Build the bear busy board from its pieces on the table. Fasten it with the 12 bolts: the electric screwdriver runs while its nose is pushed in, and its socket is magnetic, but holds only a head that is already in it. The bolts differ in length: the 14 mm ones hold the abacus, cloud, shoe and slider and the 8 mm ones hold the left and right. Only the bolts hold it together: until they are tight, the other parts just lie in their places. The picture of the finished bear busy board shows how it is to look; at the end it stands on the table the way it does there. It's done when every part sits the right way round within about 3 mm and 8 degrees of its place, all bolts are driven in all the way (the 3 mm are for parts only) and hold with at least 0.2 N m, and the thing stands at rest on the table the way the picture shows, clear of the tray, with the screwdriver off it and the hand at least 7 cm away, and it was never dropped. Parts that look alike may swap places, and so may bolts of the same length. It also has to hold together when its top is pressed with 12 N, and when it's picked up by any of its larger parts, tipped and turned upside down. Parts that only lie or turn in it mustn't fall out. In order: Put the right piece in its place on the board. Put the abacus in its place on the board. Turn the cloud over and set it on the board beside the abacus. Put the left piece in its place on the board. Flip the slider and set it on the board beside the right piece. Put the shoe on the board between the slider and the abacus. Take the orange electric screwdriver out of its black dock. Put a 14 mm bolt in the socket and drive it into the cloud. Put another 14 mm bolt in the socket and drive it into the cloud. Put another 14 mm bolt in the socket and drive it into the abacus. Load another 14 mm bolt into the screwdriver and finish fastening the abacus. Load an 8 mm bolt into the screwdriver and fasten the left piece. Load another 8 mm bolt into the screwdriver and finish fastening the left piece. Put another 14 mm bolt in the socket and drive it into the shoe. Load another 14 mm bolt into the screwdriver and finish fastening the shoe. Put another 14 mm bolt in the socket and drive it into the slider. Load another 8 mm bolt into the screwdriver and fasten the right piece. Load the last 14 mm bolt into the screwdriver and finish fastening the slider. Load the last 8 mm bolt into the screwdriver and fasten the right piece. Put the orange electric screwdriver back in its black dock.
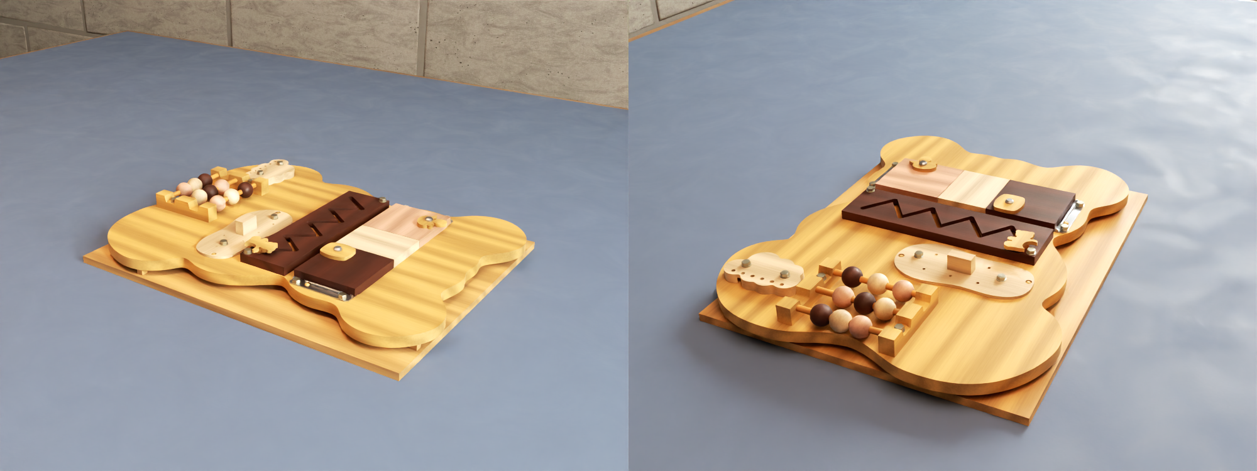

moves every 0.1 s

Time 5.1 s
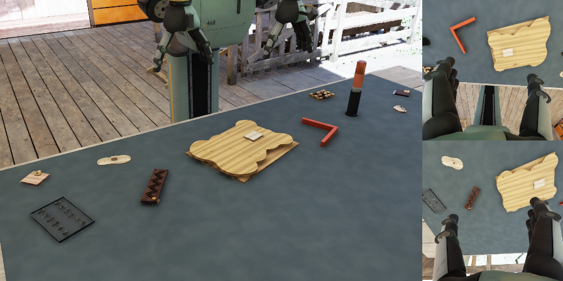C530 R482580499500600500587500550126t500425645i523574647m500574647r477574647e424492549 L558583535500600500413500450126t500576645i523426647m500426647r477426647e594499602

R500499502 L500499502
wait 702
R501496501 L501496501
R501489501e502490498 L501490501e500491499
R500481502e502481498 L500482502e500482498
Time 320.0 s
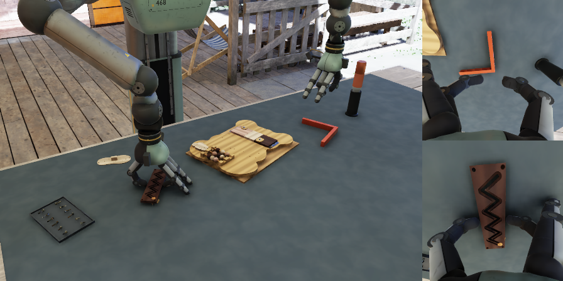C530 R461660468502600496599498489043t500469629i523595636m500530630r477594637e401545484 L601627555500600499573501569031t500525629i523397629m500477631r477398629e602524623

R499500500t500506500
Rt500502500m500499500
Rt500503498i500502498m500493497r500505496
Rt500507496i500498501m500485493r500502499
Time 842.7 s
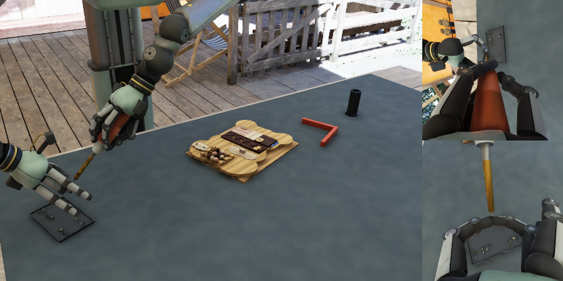C530 R416637439561571536551500414000t500492629i523590639m500506630r477590639e355546476 L437614452445576466565565540027t500515644i523500646m500471647r477499646e520536536

Ri500502498r500502498
hold
Ri500502499r500502499
hold
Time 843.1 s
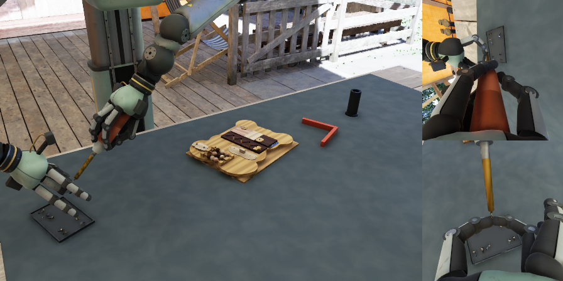C530 R416637439561571536551500414000t500492629i523593637m500506630r477593637e356546476 L437614452445576465565565540027t500515644i523500646m500471647r477499646e520536536

hold
Ri500500499r500500499
Ri500502498m500498499r500502498
Ri500501499r500501499
hold
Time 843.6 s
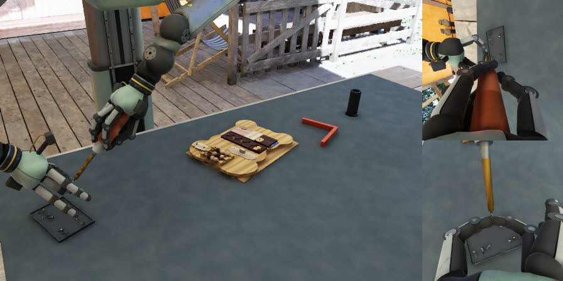C530 R416637439561571536551500414000t500492629i523594636m500506630r477594636e356546476 L437614452445576465565565540027t500515644i523500646m500471647r477499646e520536536

Ri500499501r500499501
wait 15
Rt500501499
hold
hold
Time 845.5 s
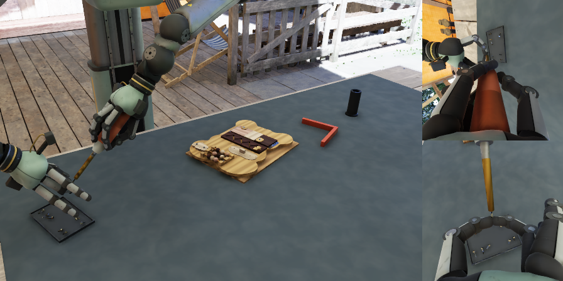C530 R416637439561571536551500414000t500493628i523593637m500506630r477593637e356547476 L437614452445576465565565540027t500515644i523500646m500471647r477499646e520536536

hold
hold
hold
hold
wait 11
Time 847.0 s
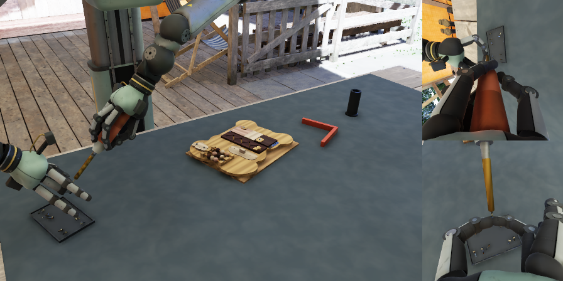C530 R416637439561571536551500414000t500493628i523593637m500506630r477593637e356547476 L437614452445576465564565540027t500515644i523500646m500471647r477499646e520536536

hold
hold
hold
hold
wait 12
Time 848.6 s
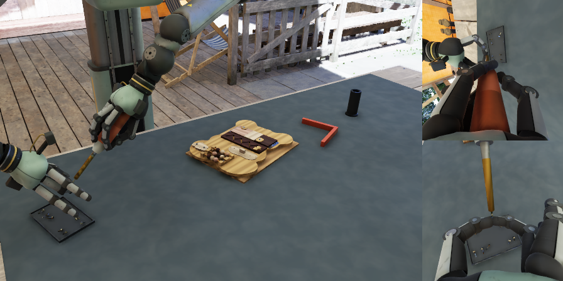C530 R416637439561571536551500414000t500493628i523593637m500506630r477593637e356547476 L437614452445576465564565540027t500515644i523500646m500471647r477499646e520536536

hold
hold
hold
hold
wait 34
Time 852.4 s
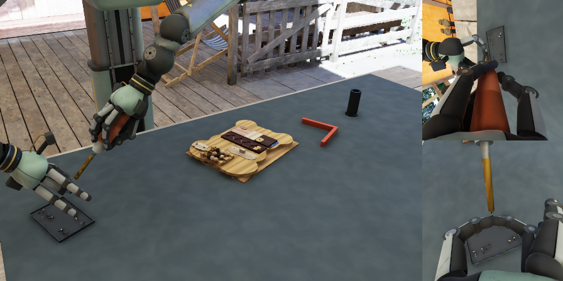C530 R416637439561571536551500414000t500493628i523593637m500506630r477593637e356547476 L437614452445576465564565540027t500515644i523500646m500471647r477499646e520536536

hold
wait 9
Rm500499500 L504494504
Rm500499500 L511487508
Rt500497500i500503498m500503500r500503498 L520485515501500498500
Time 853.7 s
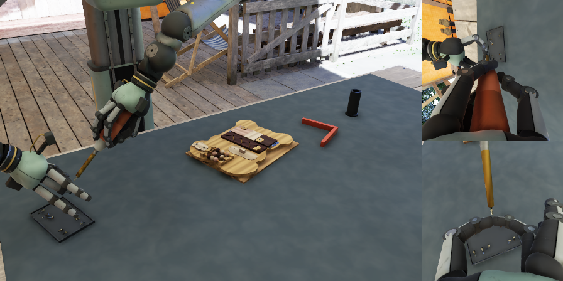C530 R416637439561571536551500414000t500493628i523593637m500505630r477593637e356546476 L439612453445576465565565540027t500515644i523500646m500471647r477499646e523535537

Rt500494500i500506495m500506500r500506495 L530488523503501496500e524485510
R499501501497499503500t500494501i500507494r500507494 L534491529504501495500
R497506496491497507500i500506495r500506495 L535494533504500494500e528485516
R494510490485494512500i500505496m500502501r500505496 L535496535504500493500
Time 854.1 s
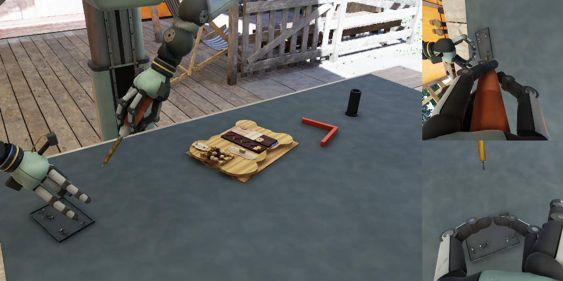C530 R415639438556576533553498415005t500488629i523599632m500511630r477599632e354546477 L453608465451581469569558542027t500515644i523500646m500471647r477499646e536529543

R491513485479492517500 L535497536504500493500
R490515481477490521500 L536496535504500493500e523486518
R489516480478489522500 L537497535505500493500
R492517484482491519500 L538497534505500493500
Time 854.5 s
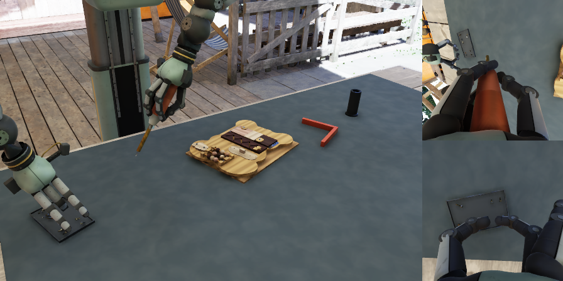C530 R410646429528595513567490426007t500487629i523602629m500511631r477602629e354544476 L469608479460588474575548546027t500515644i523500646m500471647r477499646e547523552

R494519491488494513500e515502496 L537498534505501493500e519487520
R497520496493496507500 L536496534504501494500
R498521498 L535495534504500493500e517485521
R500516501499500502500 L535496533505500493500
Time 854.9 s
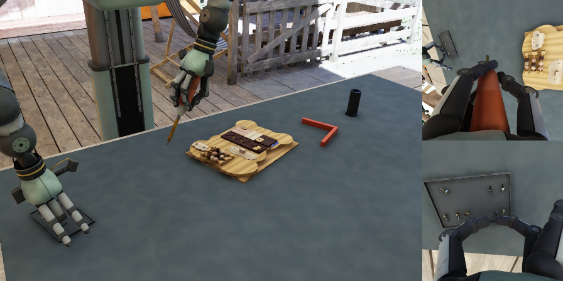C530 R408655426515599503572491432007t500487629i523602629m500512631r477602629e358546475 L486607493469593479579538548027t500515644i523500646m500471647r477499646e556518562

R500506501 L537497533505500493500
L538498532504500494500
L538499532504500493500e512489523
Re504500499 L533503528504500494500
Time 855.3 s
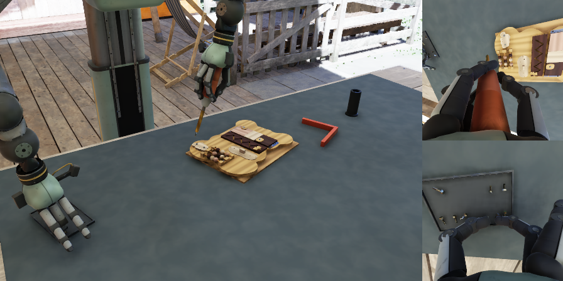C530 R408657426514599502572492432007t500487629i523602629m500512631r477602629e359548475 L502607507478596485583526550027t500515644i523500646m500471647r477499646e562513573

R500499501 L523509520503500496500
L514515511502500497500
R500501502 L508522508
L504522504
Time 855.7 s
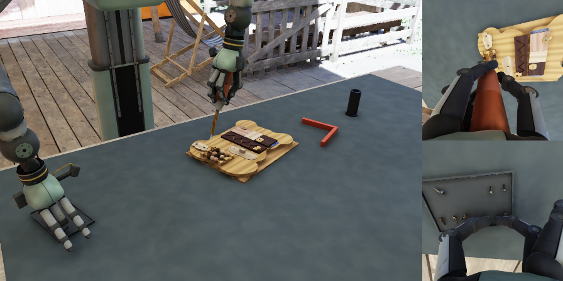C530 R408658426514599503572492432007t500487629i523602629m500512631r477602629e360547475 L510614513483598488584521551027t500515644i523500646m500471647r477499646e564515576

L503522503
L502516502
hold
hold
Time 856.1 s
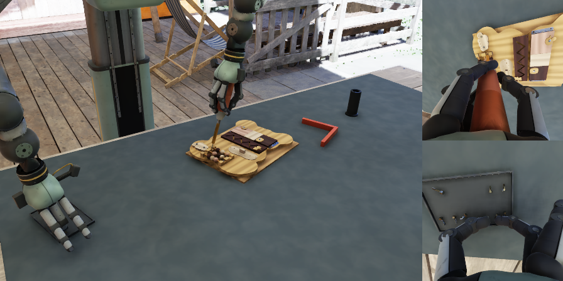C530 R408657426514599502572492432007t500487629i523602629m500512631r477602629e360547475 L511621513483598488584521551027t500515644i523500646m500471647r477499646e564519576

hold
hold
hold
hold
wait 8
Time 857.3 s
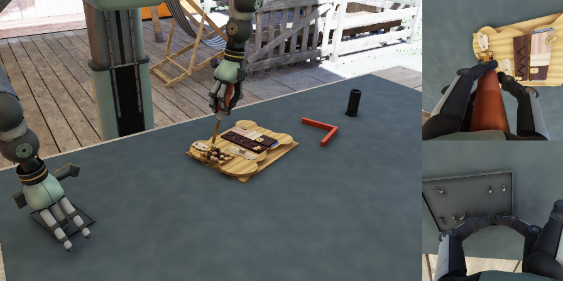C530 R408657426514599502572492432007t500487629i523602629m500512631r477602629e360547475 L511621513483598488584521551027t500515644i523500646m500471647r477499646e564519576

hold
hold
hold
hold
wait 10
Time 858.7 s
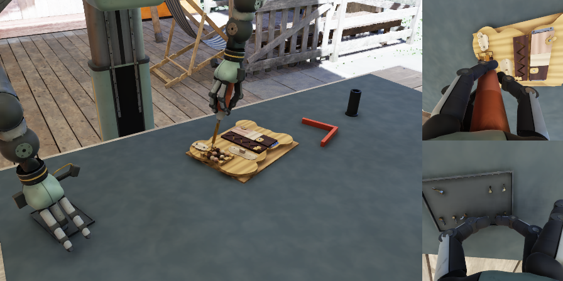C530 R408657426514599502572492432007t500487629i523602629m500512631r477602629e360547475 L511621513483598488584521551027t500515644i523500646m500471647r477499646e564519576

hold
hold
hold
hold
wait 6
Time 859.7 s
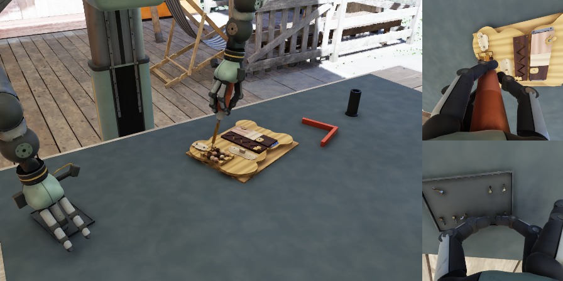C530 R408657426514599502572492432007t500487629i523602629m500512631r477602629e360547475 L511621513483598488584521551027t500515644i523500646m500471647r477499646e564519576

hold
hold
hold
hold
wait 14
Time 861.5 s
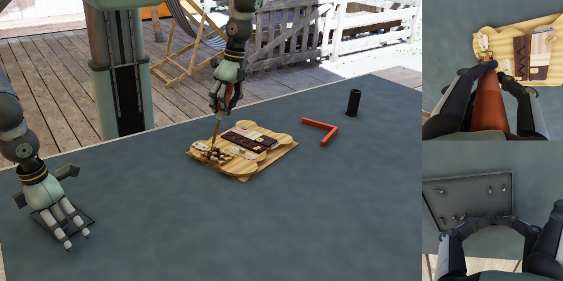C530 R408657426514599502572492432007t500487629i523602629m500512631r477602629e360547475 L511621513483598488584521551027t500515644i523500646m500471647r477499646e564519576

hold
hold
hold
hold
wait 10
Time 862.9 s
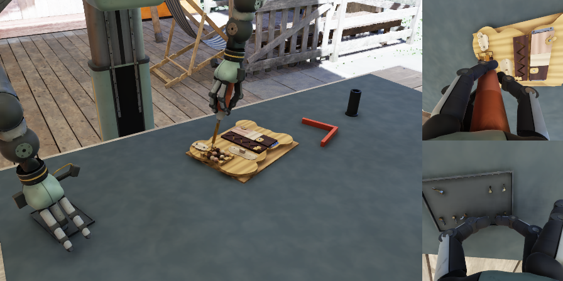C530 R408657426514599502572492432007t500487629i523602629m500512631r477602629e360547475 L511621513483598488584521551027t500515644i523500646m500471647r477499646e564519576

hold
hold
hold
hold
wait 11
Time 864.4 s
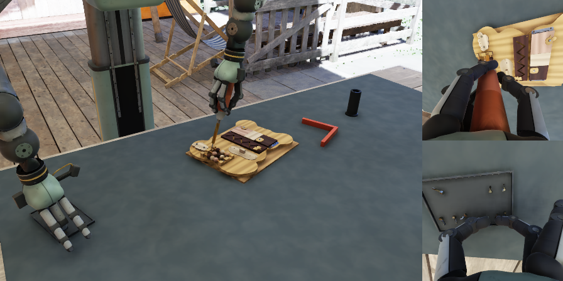C530 R408657426514599502572492432007t500487629i523602629m500512631r477602629e360547475 L511621513483598488584521551027t500515644i523500646m500471647r477499646e564519576

hold
hold
hold
hold
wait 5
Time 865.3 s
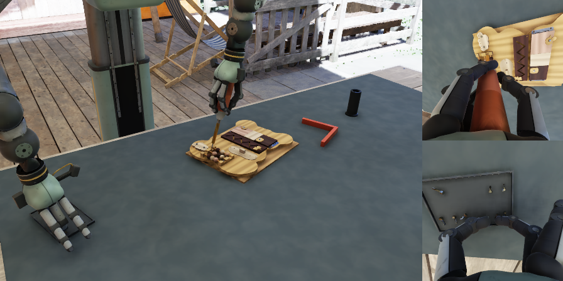C530 R408657426514599502572492432007t500487629i523602629m500512631r477602629e360547475 L511621513483598488584521551027t500515644i523500646m500471647r477499646e564519576

hold
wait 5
L500500502
L499502503
L499504503
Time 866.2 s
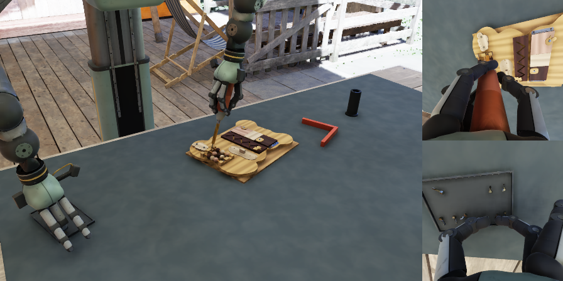C530 R408657426514599502572492432007t500487629i523602629m500512631r477602629e360547475 L511622514483598488584521551027t500515644i523500646m500471647r477499646e564519576

L499503502
L499501501
L498499501500500499500
L497498500501500497500
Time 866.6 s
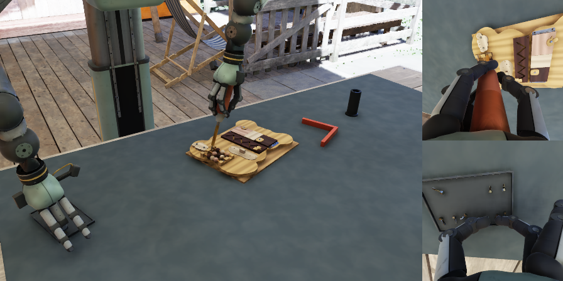C530 R408657426514599502572492432007t500487629i523602629m500512631r477602629e360547475 L510623514484598488584520551027t500515644i523500646m500471647r477499646e563520575

L495497499503500496500
L493497498504500494500
L491496496504500493500
L491496495505500492500
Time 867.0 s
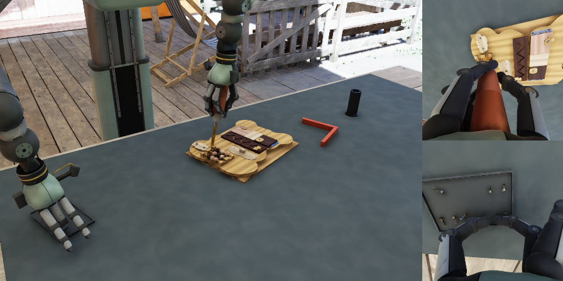C530 R408658426514599502572492432007t500487629i523602629m500512631r477602629e360547475 L508622512492599493585510552027t500515644i523500646m500471647r477499646e559519566

L491496496505500492500
L490497496505500492500
L490498496505500492500
L492499497504500493500
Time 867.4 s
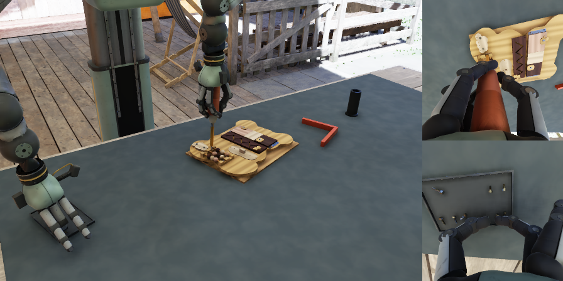C530 R408658426514599502572492432007t500487629i523602629m500512631r477602629e360547475 L504622510504600501585496552027t500515644i523500646m500471647r477499646e549518554

hold
hold
hold
hold
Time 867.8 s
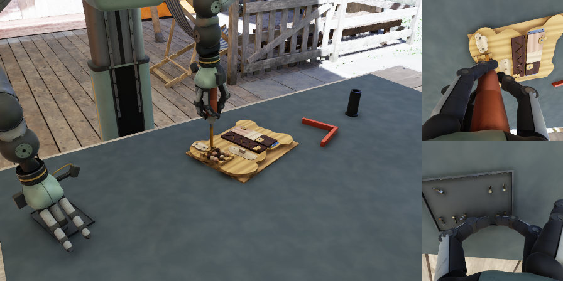C530 R408658426514599502572492432007t500487629i523602629m500512631r477602629e360547475 L503622509507600502585493552027t500515644i523500646m500471647r477499646e547518551

hold
hold
hold
hold
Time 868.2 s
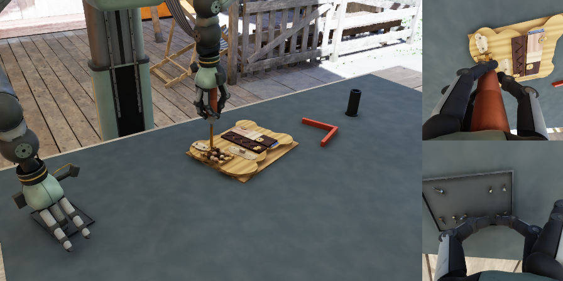C530 R408658426514599503572492432007t500487629i523602629m500512631r477602629e360547475 L503622509507600502585493552027t500515644i523500646m500471647r477499646e547518551

hold
hold
hold
hold
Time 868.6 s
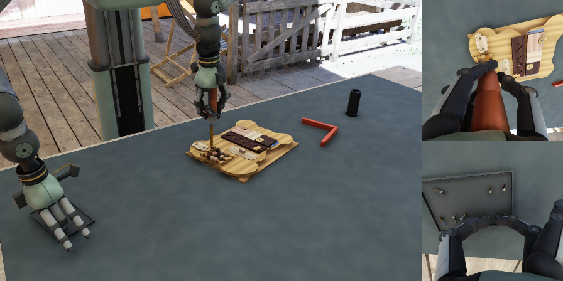C530 R408658426514599502572492432007t500487629i523602629m500512631r477602629e360547475 L503622509507600502585493552027t500515644i523500646m500471647r477499646e547518551

hold
hold
hold
hold
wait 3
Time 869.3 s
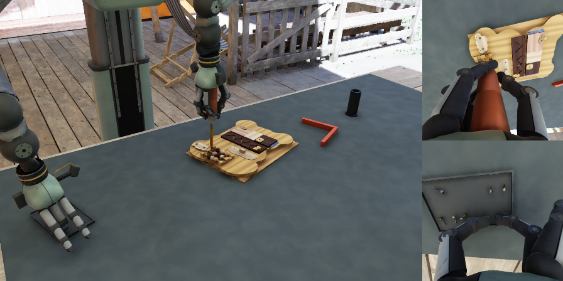C530 R408658426514599502572492432007t500487629i523602629m500512631r477602629e360547475 L503622509507600502585493552027t500515644i523500646m500471647r477499646e547518551

hold
hold
hold
hold
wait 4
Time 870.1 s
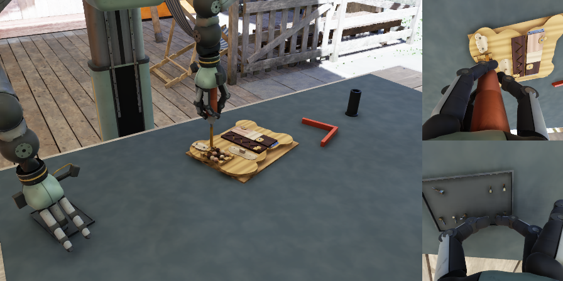C530 R408658426514599502572492432007t500487629i523602629m500512631r477602629e360547475 L503622509507600502585493552027t500515644i523500646m500471647r477499646e547518551

hold
hold
hold
hold
hold
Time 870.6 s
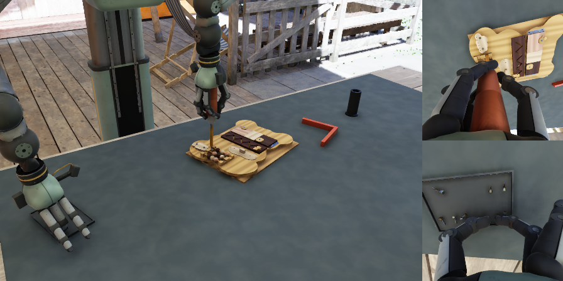C530 R408658426514599502572492432007t500487629i523602629m500512631r477602629e360547475 L503622509507600502585493552027t500515644i523500646m500471647r477499646e547518551

hold
hold
hold
hold
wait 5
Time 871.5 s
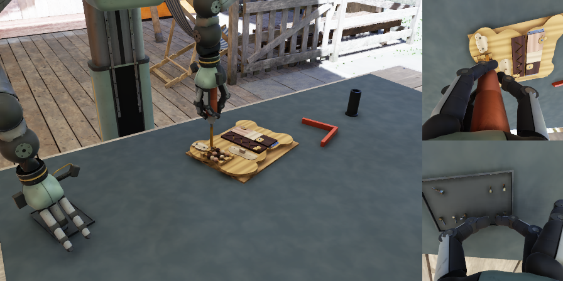C530 R408658426514599502572492432007t500487629i523602629m500512631r477602629e360547475 L503622509507600502585493552027t500515644i523500646m500471647r477499646e547518551

hold
hold
hold
hold
hold
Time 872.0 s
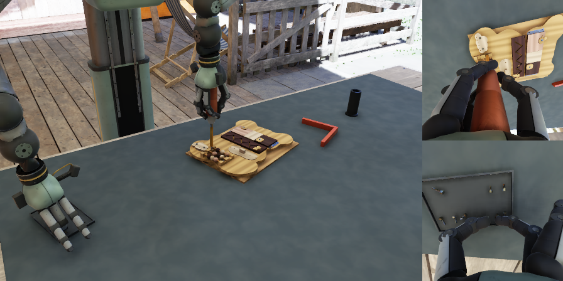C530 R408658426514599502572492432007t500487629i523602629m500512631r477602629e360547475 L503622509507600502585493552027t500515644i523500646m500471647r477499646e547518551

hold
hold
hold
hold
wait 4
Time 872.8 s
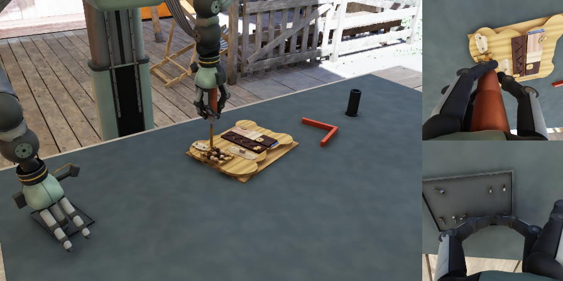C530 R408658426514599502572492432007t500487629i523602629m500512631r477602629e360547475 L503622509507600502585493552027t500515644i523500646m500471647r477499646e547518551

hold
hold
hold
hold
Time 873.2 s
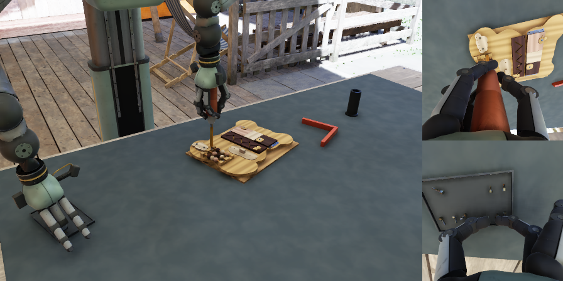C530 R408658426514599502572492432007t500487629i523602629m500512631r477602629e360547475 L503622509507600502585493552027t500515644i523500646m500471647r477499646e547518551

hold
hold
hold
hold
hold
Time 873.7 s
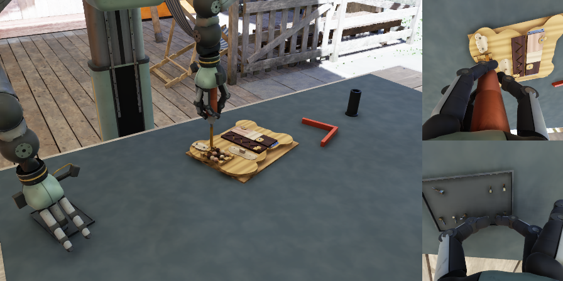C530 R408658426514599502572492432007t500487629i523602629m500512631r477602629e360547475 L503622509507600502585493552027t500515644i523500646m500471647r477499646e547518551

hold
hold
hold
hold
hold
